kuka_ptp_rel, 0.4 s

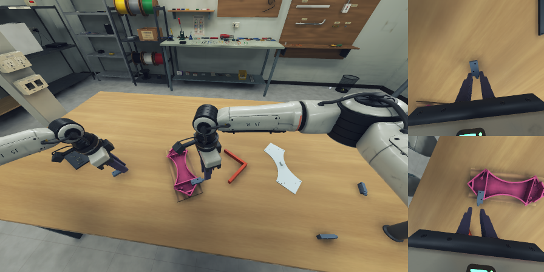R joints 89 14 -100 93 -92 80 -29, 432 -8 87, 1 -1 -100, 95 32 1, 24. L joints 74 67 -89 97 -95 64 160, 485 353 44, 16 -14 -98, 75 66 3, 21. Torso joints 341. Base. Head 0 44. Camera 152 0 554, 72 0 -69, 0 -100 0

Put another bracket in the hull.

R: PTP_REL {A1 2.45, A2 14.36, A3 -1.45, A4 17.55, A5 -0.97, A6 -0.53, A7 6.53}
L: PTP_REL {A1 4.59, A2 -1.69, A3 -1.37, A4 4.96, A5 -1.32, A6 5.90, A7 -19.81}
L: GRIP(12.7)
SET_torso({t1 1.2})
